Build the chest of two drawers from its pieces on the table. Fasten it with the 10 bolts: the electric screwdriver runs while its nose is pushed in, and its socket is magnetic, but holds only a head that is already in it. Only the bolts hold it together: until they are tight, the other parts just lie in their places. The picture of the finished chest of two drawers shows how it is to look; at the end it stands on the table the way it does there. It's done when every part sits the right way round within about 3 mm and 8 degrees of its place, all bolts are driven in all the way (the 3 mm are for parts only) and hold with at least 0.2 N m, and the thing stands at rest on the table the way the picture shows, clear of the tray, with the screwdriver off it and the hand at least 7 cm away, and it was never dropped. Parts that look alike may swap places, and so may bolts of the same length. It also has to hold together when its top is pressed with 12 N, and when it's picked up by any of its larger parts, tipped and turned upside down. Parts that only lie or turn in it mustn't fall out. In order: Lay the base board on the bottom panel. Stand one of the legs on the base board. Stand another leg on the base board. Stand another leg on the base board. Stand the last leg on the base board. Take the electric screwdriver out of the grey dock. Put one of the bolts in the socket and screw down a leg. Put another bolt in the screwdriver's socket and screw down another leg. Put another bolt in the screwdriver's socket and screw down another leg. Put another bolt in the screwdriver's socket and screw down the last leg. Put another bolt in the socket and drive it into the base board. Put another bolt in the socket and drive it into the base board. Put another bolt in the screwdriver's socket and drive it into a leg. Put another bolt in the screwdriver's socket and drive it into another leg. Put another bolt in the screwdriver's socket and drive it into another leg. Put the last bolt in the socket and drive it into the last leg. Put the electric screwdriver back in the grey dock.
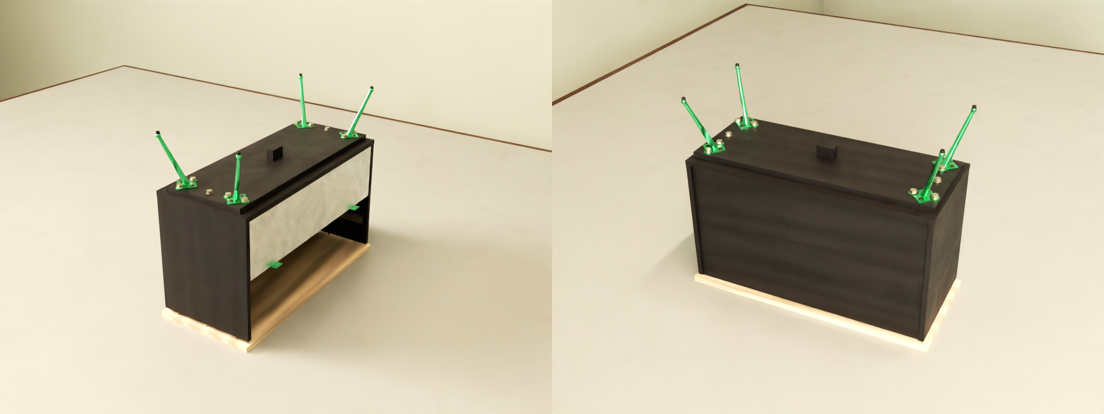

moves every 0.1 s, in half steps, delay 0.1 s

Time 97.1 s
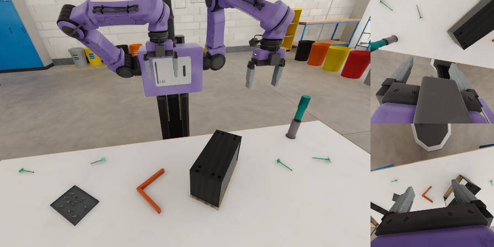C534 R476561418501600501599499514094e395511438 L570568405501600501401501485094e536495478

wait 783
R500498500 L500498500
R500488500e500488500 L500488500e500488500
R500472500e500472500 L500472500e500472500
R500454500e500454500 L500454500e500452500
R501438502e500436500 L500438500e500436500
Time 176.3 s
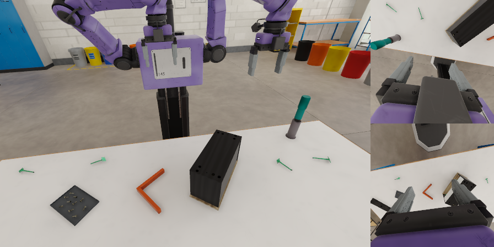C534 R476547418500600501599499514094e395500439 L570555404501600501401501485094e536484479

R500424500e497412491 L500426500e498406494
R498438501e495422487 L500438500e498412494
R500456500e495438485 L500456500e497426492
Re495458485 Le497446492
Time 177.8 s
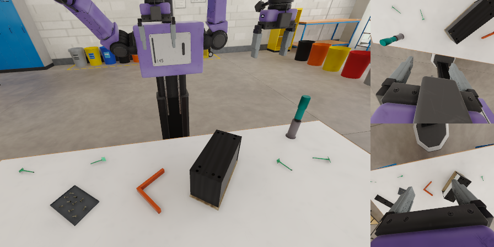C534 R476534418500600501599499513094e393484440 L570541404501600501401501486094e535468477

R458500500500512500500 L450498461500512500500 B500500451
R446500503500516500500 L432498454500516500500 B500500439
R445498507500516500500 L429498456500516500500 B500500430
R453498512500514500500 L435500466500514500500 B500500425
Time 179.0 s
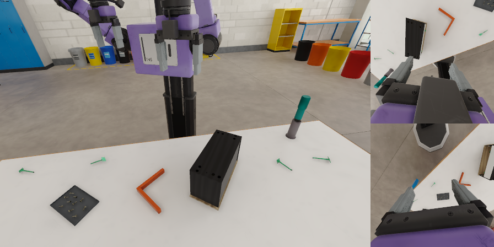C534 R425534435501600500590499456094e365486493 L495541370501600500410501544094e511469450

R547500470500484500500 L581500511500484500500 B511500500
R539500473500486500500 L569500509500486500500 B525500502
R523502477500490500500 L546504503 B539500501
R508504480 L519504495 B550500501
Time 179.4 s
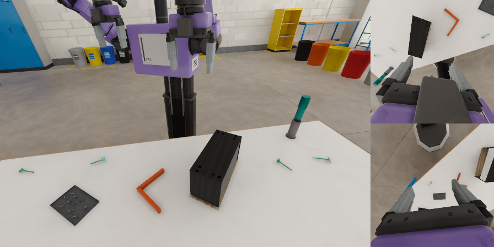C534 R430533428500600500592500462094e368484484 L504540369501600499407501538094e512468448

L505506492504498499500 B558500501
R499502492 L501502496502498499500e494502500 B564500501
R502500499 L503500501 B565500501
B563500501
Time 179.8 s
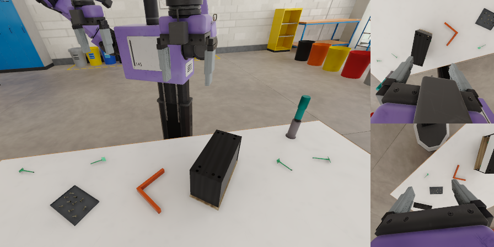C534 R423534404500600500593500464094e362484461 L498541347501600500406501535094e505467428

B557500501
B548500501
L501498504 B536500500
L502496506 B522500500
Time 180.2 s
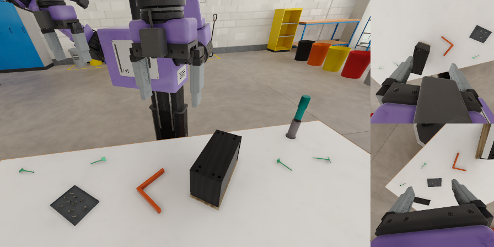C534 R415534381500600501594500465094e353484439 L490541324501600500406501535094e496468406

B509500501
R508496510 L509494512 B501500508
R514496503500496500500 L522496513498496501500e486500507 B499500520
R524498491500492500500 L541498513500492500500e475502513 B499500534
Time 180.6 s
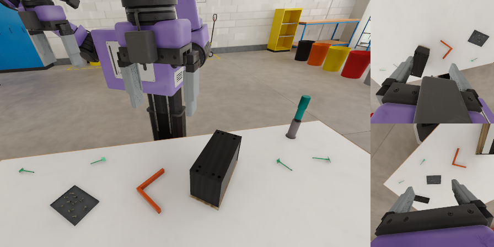C534 R413534376500600500594500465094e352484433 L489541319501600500406501534094e495468400

R535502479500488500500 L557502511500488500500e467504514 B500500547
R542502476500486500500 L567504516500486500500e469504513 B500500557
R544500482500486500500 L568502524500486500500e474504511 B500500566
R543498489500486500500 L562498531500486500500e479504507 B500500573
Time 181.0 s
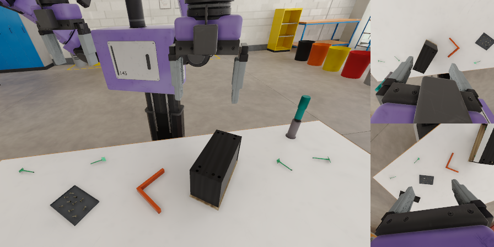C534 R428534370500600501598500482094e358483417 L512541327501600500402501517094e497468407

R537498495500488500500 L550496533500488500500 B500500578
R529500498499490498500 L537498527500490500500e491502503 B500500581
R521502499 L526500520 B500500581
R513500500499496498500 B500500579
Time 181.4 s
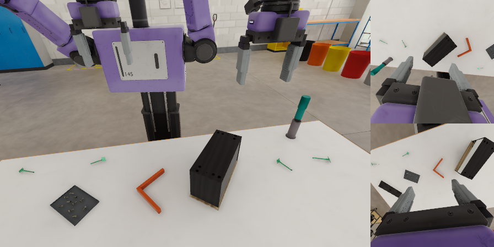C534 R453533366500600501599500511094e374482395 L546541348501600500401501489094e504468418

R504500501 L504500505 B500500575
R494498502500500500500 L494500496 B500500569
R485500499500504500500 L484500486500504500500 B500500560
R475500496500508500500 L477500472500508500500e503500497 B500500550
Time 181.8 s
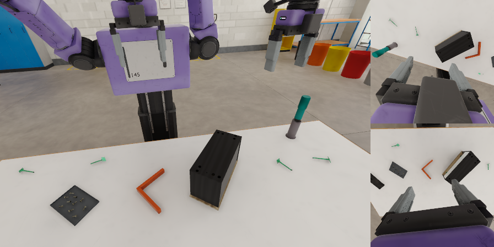C534 R474534367501600501594499534094e390483378 L569541372501600501406501466094e510468429

R468500493500510500500 L469498460500510500500e510498498 B500500538
R460500489500512500500 L465498449500512500500e516498503 B500500525
R455500488500514500500 L460498442500514500500e522496503 B500500512
R454500489500514500500 L457500441500514500500e525498504
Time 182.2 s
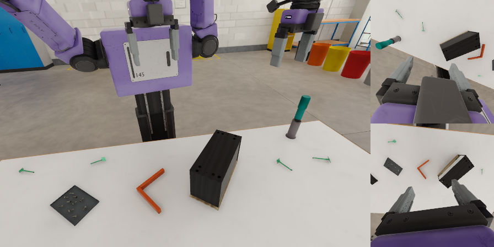C534 R480534369500600501592499540094e396483371 L574541380500600501408501460094e514468435

R456500490500514500500 L459498445500514500500e524498502
R466500493500510500500 L468500458500510500500
R477500495500508500500 L479500471500508500500e527496509
L491500486
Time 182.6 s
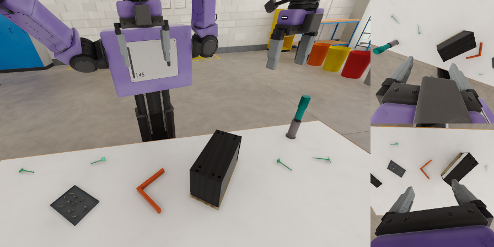C534 R473534367501600501594499533094e389484371 L568541371501600501406501466094e518468435

hold
hold
hold
hold
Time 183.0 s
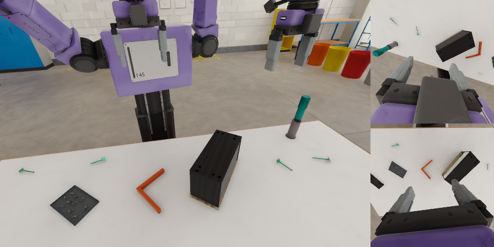C534 R472534367501600501595499532094e388484371 L568541370501600501405501468094e520468436

hold
hold
hold
hold
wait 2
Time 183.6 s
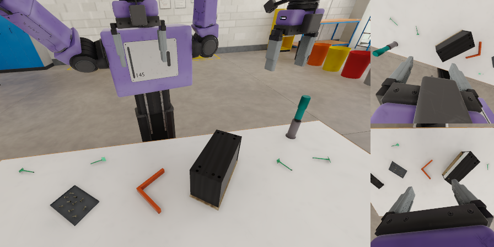C534 R472534367501600501595499532094e388484371 L567541370501600501405501468094e520468436

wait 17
R501500497499500498500
R504504488498504494500
R506506476495506491500
R512512462493510486500
R517514447488514479500
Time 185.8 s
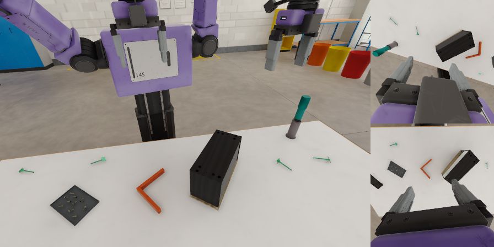C534 R473534365503600500595497531094e388485371 L567541370501600501405501468094e520468436

R522518432487518471500e472536474
R527518420485524465500
R529520409485528459500
R529518398482532451500e453560470
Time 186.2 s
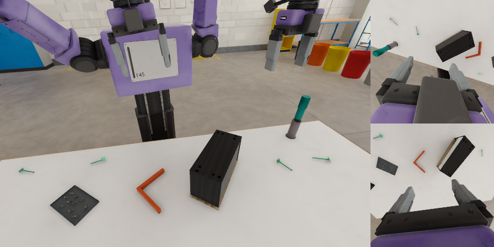C534 R476537356515599493596487523094e384489367 L567541370501600501405501468094e520467436

R530516389482534445500
R528512382484538438500
R522510379486540431500
R514504378488542426500e429590487
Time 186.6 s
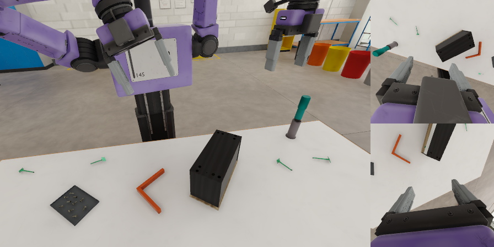C534 R481539339539590479592462508094e377498363 L567541370501600501405501468094e520467436

R504500382489540421500
R492494388491538416500
R479492399494534413500
R463490415496528412500
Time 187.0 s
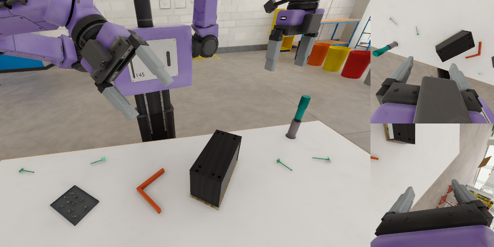C534 R483540320564567463570429493094e366512362 L567541370501600501405501468094e520468436

R448490438499522413500
R433490456497512416500
R412494468494504424500
R382500462480500437500
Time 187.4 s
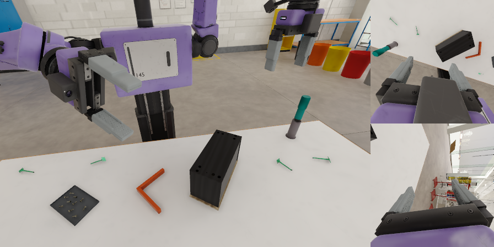C534 R476538308582532452529405487094e354526367 L567541370501600501405501468094e520468436

R335510436455506459500
R276520404426520484500
R222528390404534511500e438528616
R199528407388538538500e449508612 Le500500500
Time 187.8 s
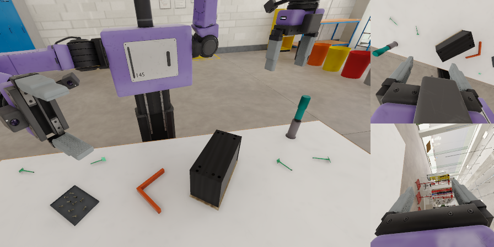C534 R454539299585499447502400505094e342536381 L567541370500600501405501468094e520468436

R219526446388526560500
R274532486399504579500e476472570
R326544512420484590500 Le498502501
R379566529451472594500e494464524
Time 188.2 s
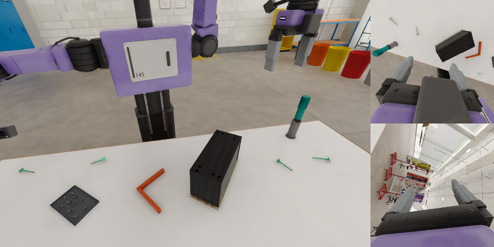C534 R411543288578484439528422556094e335537397 L567541370501600501405501468094e520467436

R394590532476470594500 Le498506501
R387604530494472596500e501464508
R370614530507478595500 Le501512502
R353610529515482595500e504462501
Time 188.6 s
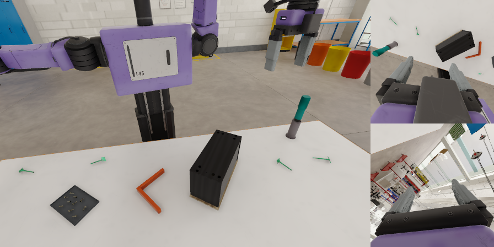C534 R393555293587514453548456576094e334533401 L567541370501600501405501468094e520467436

R341604532522490592500
R333590532527496588500
R331574533530500583500e505472496
R330558536528504577500
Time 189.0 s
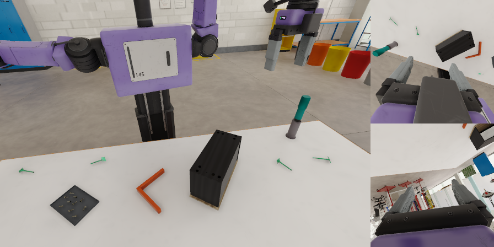C534 R370572298573558463559475577094e334528401 L567541370501600501405501468094e520467436

R336542536528508571500
R351528535525510563500
R369516532523512553500
R389506527519512546500
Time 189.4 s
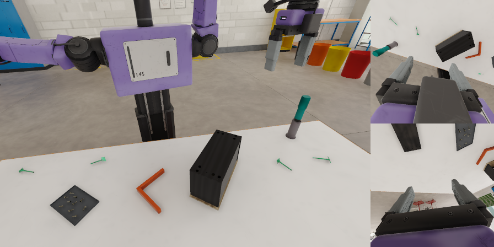C534 R344580303543586473568489573094e335524401 L567541370501600501405501468094e520467436

R411500524515510537500
R434498517512508528500
R459498510
R479498506503502509500
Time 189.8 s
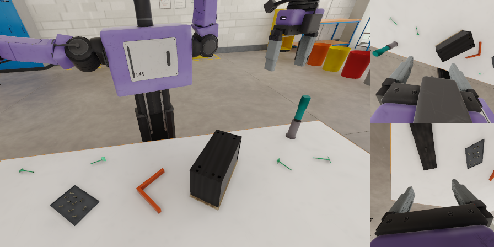C534 R328581308522595479573498568094e335523400 L567541370501600501405501468094e520467436

hold
hold
hold
R502500499
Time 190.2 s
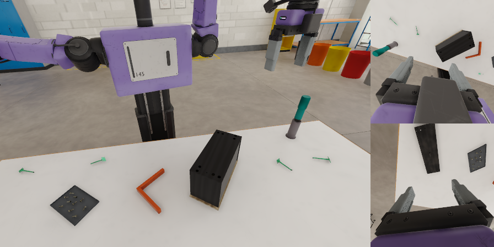C534 R325581308518596481574499567094e335523400 L567541370501600501405501468094e520467436

hold
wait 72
R500504500500500500492
R500526500
R501554502500500500488
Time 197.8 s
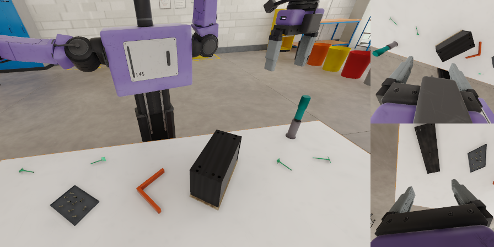C534 R326581308518596481574500567085e335523400 L567541370501600501405501468094e520467436

R501584502
R501608504500500500486
R503624501
R503632501500500500486
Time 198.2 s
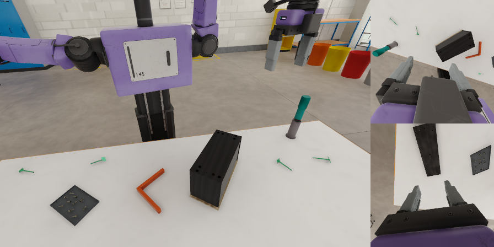C534 R326591308518596481574499567059e335525399 L567541370501600501405501468094e520467436

R501638502
R501640502500500500489
R498636501
R497624499
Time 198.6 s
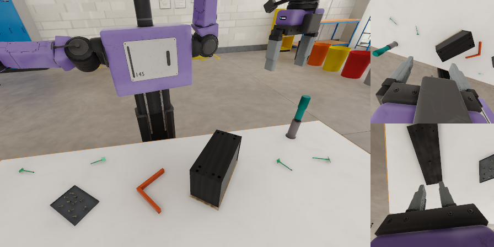C534 R326613308519596481574499567035e335531395 L567541370501600501405501468094e520467436

R497604499
R499580498
R499550498
hold
